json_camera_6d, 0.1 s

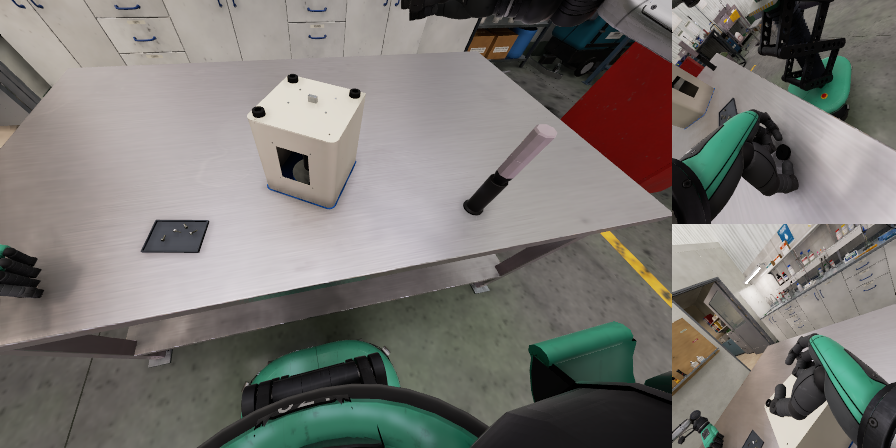R 73 -312 296, -95 29 7, -23 -87 44, 20, tips 17 22 107, 17 71 108, 7 44 74, -10 40 66, -21 39 59. L -570 126 411, -5 53 84, -99 -14 3, 21, tips 17 -22 107, 17 -72 108, 6 -44 74, -10 -40 66, -22 -39 59. Base. Camera 441, 5 -53 -85
{"right": {"position": [0.073, -0.312, 0.296], "rotation": [-0.185, -0.402, -0.897, -0.233, -0.869, 0.437], "gripper": 0.020, "thumb": [0.017, 0.022, 0.107], "index": [0.017, 0.071, 0.108], "middle": [0.007, 0.044, 0.074], "ring": [-0.010, 0.040, 0.066], "little": [-0.021, 0.039, 0.059]}, "left": {"position": [-0.570, 0.126, 0.411], "rotation": [-0.135, 0.834, -0.535, -0.990, -0.140, 0.031], "gripper": 0.021, "thumb": [0.017, -0.022, 0.107], "index": [0.017, -0.072, 0.108], "middle": [0.006, -0.044, 0.074], "ring": [-0.010, -0.040, 0.066], "little": [-0.022, -0.039, 0.059]}, "base": [0.000, 0.000, 0.000]}

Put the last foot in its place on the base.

{"right": {"position": [0.073, -0.312, 0.296], "rotation": [-0.185, -0.402, -0.897, -0.233, -0.869, 0.437], "gripper": 0.020, "thumb": [0.017, 0.022, 0.107], "index": [0.017, 0.071, 0.108], "middle": [0.007, 0.044, 0.074], "ring": [-0.010, 0.040, 0.066], "little": [-0.021, 0.039, 0.059]}, "left": {"position": [-0.570, 0.128, 0.415], "rotation": [-0.135, 0.834, -0.535, -0.990, -0.140, 0.031], "gripper": 0.021, "thumb": [0.017, -0.022, 0.107], "index": [0.016, -0.072, 0.108], "middle": [0.006, -0.044, 0.074], "ring": [-0.010, -0.040, 0.066], "little": [-0.021, -0.039, 0.059]}, "base": [0.000, 0.000, 0.000]}
